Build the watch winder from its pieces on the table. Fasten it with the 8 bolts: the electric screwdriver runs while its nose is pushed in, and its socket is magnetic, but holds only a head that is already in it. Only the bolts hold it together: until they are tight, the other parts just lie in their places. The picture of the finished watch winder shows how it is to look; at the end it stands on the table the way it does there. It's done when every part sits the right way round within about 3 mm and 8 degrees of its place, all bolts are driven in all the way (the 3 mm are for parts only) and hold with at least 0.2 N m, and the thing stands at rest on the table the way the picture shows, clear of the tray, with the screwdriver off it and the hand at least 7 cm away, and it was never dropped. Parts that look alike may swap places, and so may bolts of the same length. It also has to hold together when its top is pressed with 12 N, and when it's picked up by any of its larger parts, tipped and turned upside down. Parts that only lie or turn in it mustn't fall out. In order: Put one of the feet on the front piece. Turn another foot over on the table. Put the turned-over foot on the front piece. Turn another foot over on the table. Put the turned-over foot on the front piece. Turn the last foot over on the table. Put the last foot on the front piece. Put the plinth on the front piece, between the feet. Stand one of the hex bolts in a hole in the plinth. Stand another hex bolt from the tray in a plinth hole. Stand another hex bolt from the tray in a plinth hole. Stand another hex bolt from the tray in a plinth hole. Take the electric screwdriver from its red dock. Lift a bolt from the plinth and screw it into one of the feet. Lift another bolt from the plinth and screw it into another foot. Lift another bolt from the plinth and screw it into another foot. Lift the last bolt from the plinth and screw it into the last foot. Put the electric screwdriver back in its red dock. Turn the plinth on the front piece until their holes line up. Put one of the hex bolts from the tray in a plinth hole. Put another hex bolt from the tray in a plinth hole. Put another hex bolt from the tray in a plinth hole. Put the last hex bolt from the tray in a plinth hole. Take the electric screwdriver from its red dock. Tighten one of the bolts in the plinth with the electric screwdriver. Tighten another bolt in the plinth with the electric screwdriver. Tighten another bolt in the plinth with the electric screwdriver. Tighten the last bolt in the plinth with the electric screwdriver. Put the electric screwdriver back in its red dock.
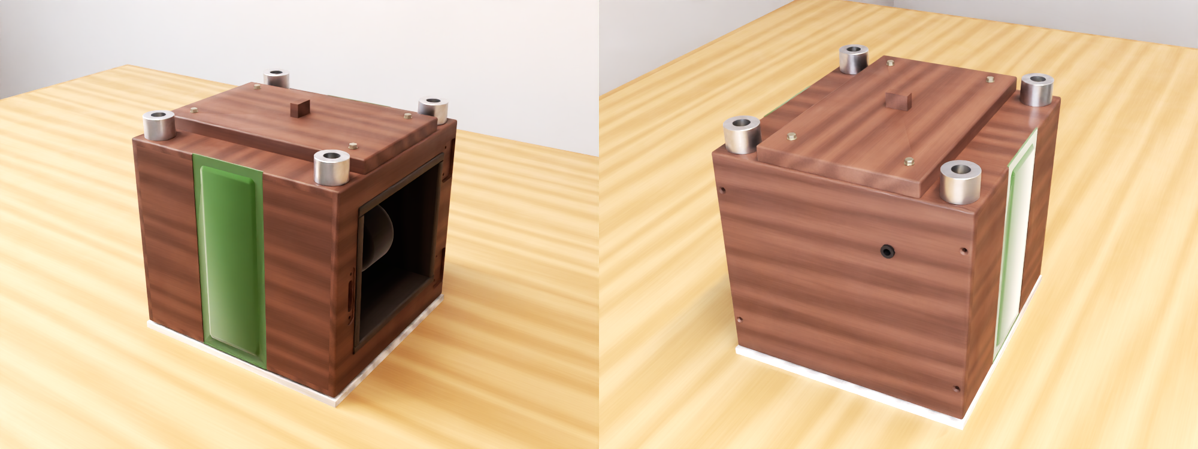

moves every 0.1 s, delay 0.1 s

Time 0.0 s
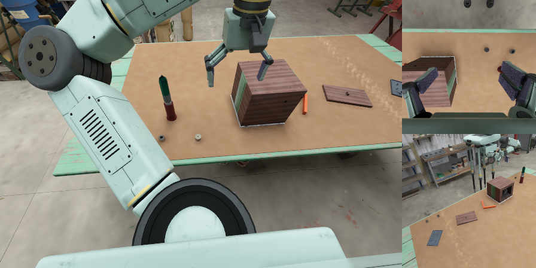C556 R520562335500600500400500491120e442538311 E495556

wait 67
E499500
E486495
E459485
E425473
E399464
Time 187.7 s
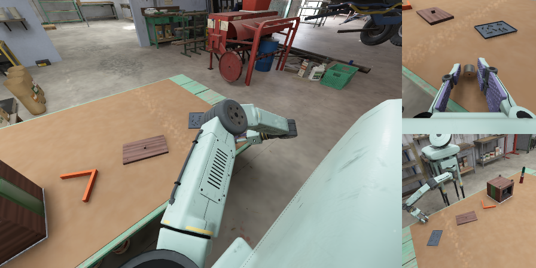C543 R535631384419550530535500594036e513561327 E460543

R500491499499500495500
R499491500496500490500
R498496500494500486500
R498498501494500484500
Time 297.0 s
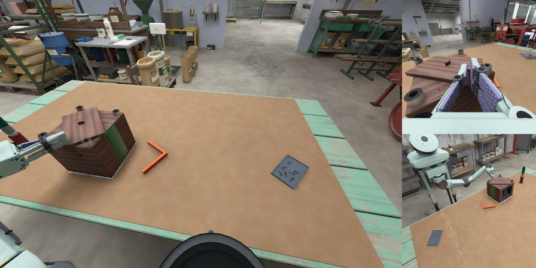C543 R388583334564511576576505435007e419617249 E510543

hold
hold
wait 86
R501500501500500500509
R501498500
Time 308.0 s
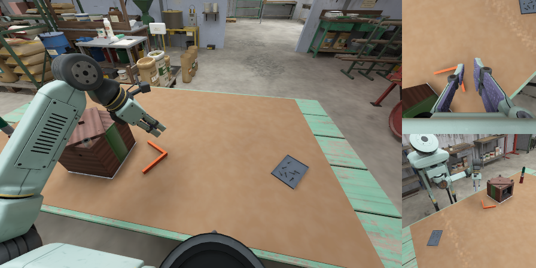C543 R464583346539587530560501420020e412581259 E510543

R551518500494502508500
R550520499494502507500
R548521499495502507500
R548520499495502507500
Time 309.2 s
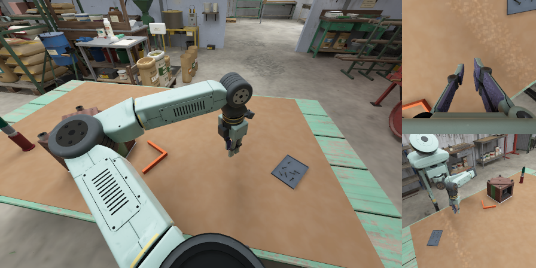C543 R529607344509599506553500415020e439558309 E510543

R553514492498501503500
R552513491498501502500
R553513489499501502500e550503527
R552513489499500501500
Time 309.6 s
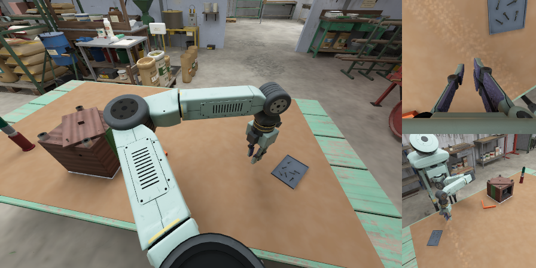C543 R551613340504600502552500415020e460555323 E510543

R550513489499500501500
R551513490
R551513490500501501500
R545515491
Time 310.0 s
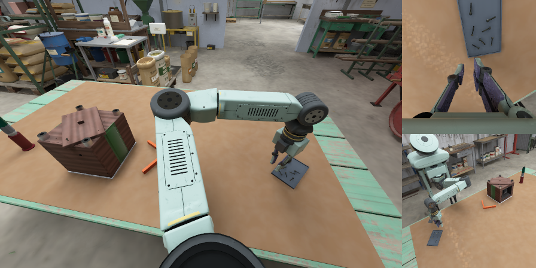C543 R574619336501600501552500414020e483557332 E510543

R540518492499500500500
R528519494
R515516497
R505512499
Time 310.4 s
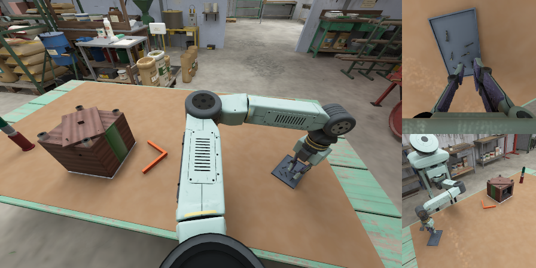C543 R590626332500600500551500414020e500560335 E510543

R502508500
R500505500
hold
hold
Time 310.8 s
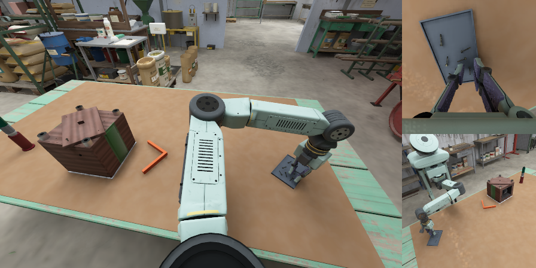C543 R592630332500600500551500414020e502562335 E510543

hold
hold
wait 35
R500500500500500500490
R499501499500498500500
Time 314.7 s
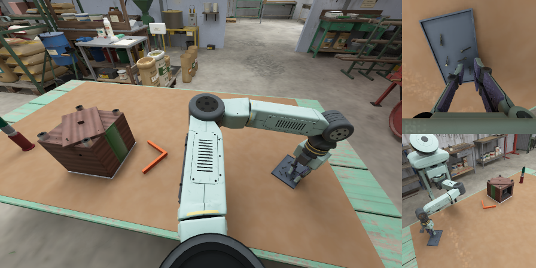C543 R592630332500600500551500414020e501562335 E510543

R498502497500493500500
R497502496500490501500
R497502496500489501500
R497503497500490500500
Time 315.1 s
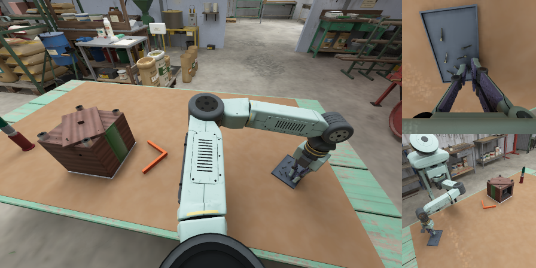C543 R591631331500600500560500420010e501562335 E510543

R497503497500491500500
R498503498500494500500
R499504500500497500500
R500505501
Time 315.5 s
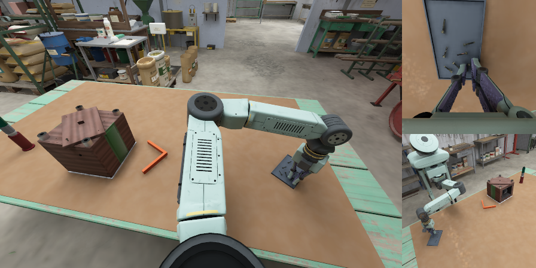C543 R590632330500600500569500427010e500561335 E510543

R500506501
R500506500
R500500500
hold
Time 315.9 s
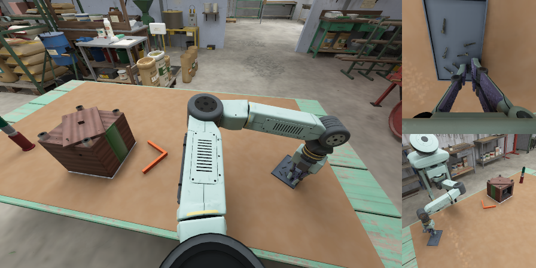C543 R590633330500600500569500428010e500562335 E510543

hold
hold
hold
hold
hold
R500502500
R500503500
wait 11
R500503500500500500495
R500503500500500500495
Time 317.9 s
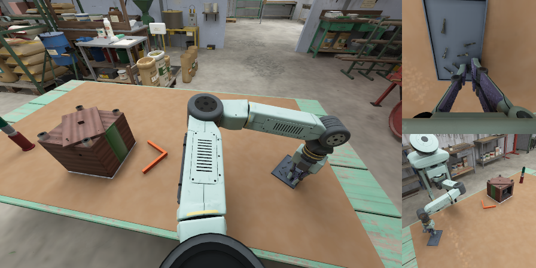C543 R590633330500600500569500428010e500562335 E510543

R500503500500500500495
hold
hold
hold
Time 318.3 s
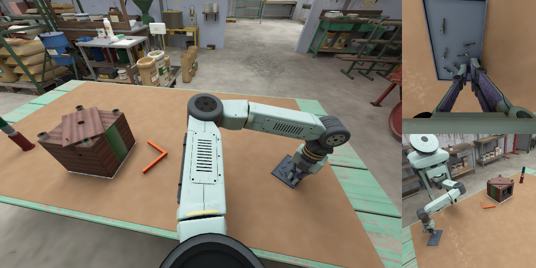C543 R590633330500600500569500428006e500562335 E510543

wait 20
R500502500
R500498499
R502494496500501500500
R505492487500502500500
R508495479500503500500
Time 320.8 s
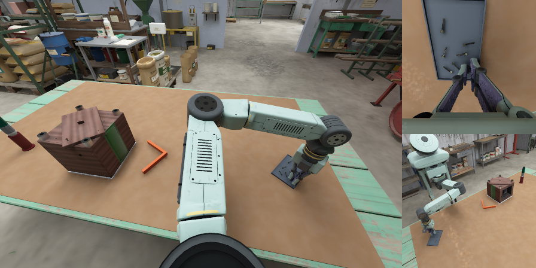C543 R591632329500600500568500427006e501561335 E510543

R509499476500503500500
R509503478500503500500
R507506484
R504507491500501500500
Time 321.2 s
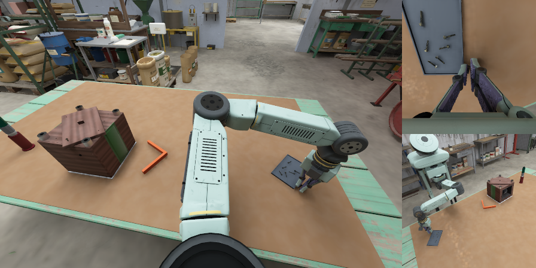C543 R594631320500600500565500424006e505560335 E510543

R501506496
R500505498
R500503499
R500502500500500500505
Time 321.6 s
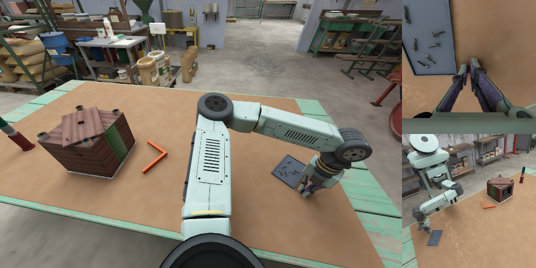C543 R595634317500600500565500424006e507561335 E510543

hold
hold
hold
hold
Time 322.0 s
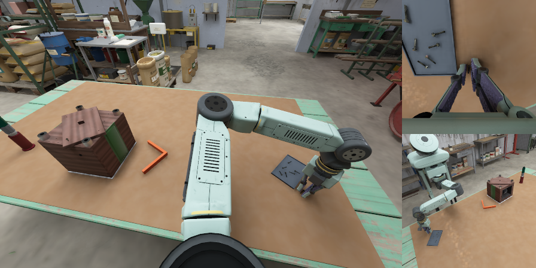C543 R595634318500600500565500424010e507561335 E510543

hold
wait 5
R501500500500501500500
R502498501500502500500
R504498502500504500500
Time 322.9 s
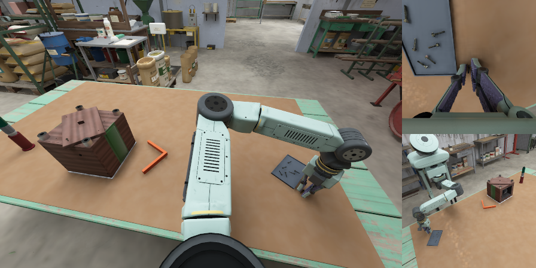C543 R595634317500600500564500424011e507561335 E510543

R504498503500506500500
R504499503500506500500
R504500503500505500500
R503502502500504500500
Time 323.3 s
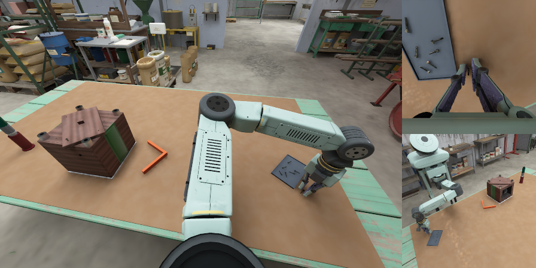C543 R596633319500600500559500419011e508561335 E510543

R502504502
R501505501
R500500500
hold
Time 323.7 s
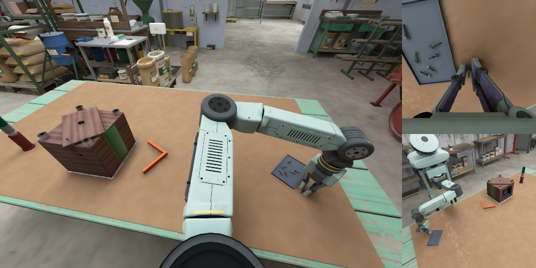C543 R598634319500600500556500417011e509562335 E510543

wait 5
R500501501
R500502501
R500503500
hold
hold
hold
R500503501500500500500
hold
hold
hold
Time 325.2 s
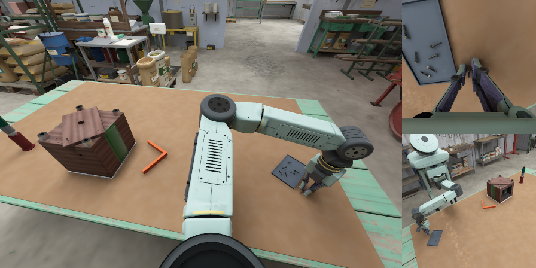C543 R597634319500600500556500417011e509562335 E510543

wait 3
R500503500500500500494
R500503500500500500494
R500503500500500500494
R500502500500500500493
hold
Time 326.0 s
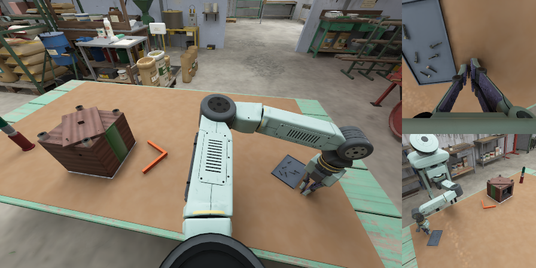C543 R597634319500600500556500417006e509562335 E510543

hold
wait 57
R500501500
R500497500
R498492501500499500500
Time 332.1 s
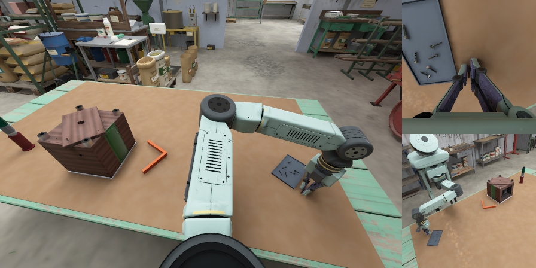C543 R597634319500600500556500417006e509562335 E510543

R492487504500496500500
R483484507501491499500
R472481512501483498500
R461479516502476498500
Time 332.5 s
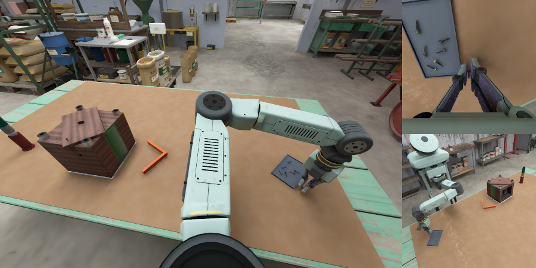C543 R594629321501600501561500421006e504559335 E510543

R455479518502473499500
R453480518502472499500
R453481519502472499500
R452483520502472499500e453490483
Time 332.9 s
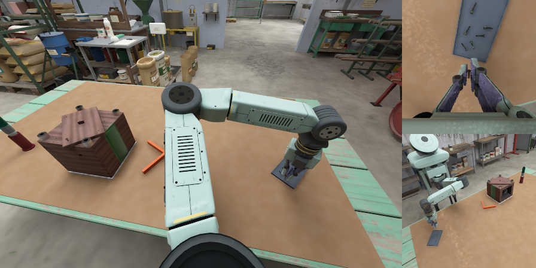C543 R576620328503600505586500449006e484552331 E510543

R451484519503474500500e454504485
R450485518504476500500
R448484516505476500500e456495476
R448483513506478501500
